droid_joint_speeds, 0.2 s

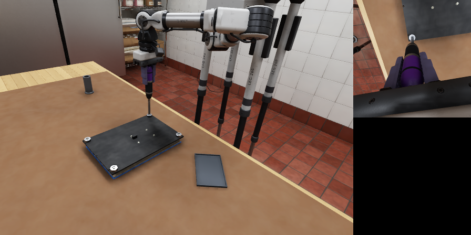R joints -61 109 84 124 72 85 21, 629 -23 200, 0 1 -100, 99 10 0, 29. Torso joints 607. Base. Camera 1101 641 529, -59 -61 -52, -74 67 6

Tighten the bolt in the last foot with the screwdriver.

[0.00, -0.01, 0.03, 0.01, 0.03, -0.02, 0.00, 1.00, 0.000, 0.000, 0.000, 0.00]
